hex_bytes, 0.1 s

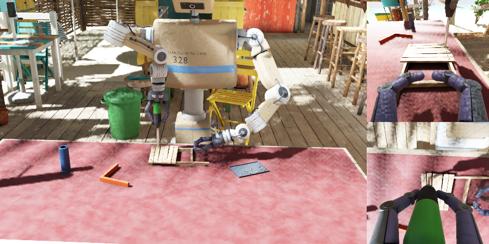R -116 668 1688, -4 100 0, 100 4 -5, 28, tips 0 -22 146, 0 22 146. L 48 774 1614, -94 35 1, 1 0 100, 12, tips 0 15 130, 0 -14 131. Base. Camera 828, 0 37 93, 100 0 0

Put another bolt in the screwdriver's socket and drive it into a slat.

804801802800800800E5B800800800800800800800800800800800800E75800800800800800800800800800
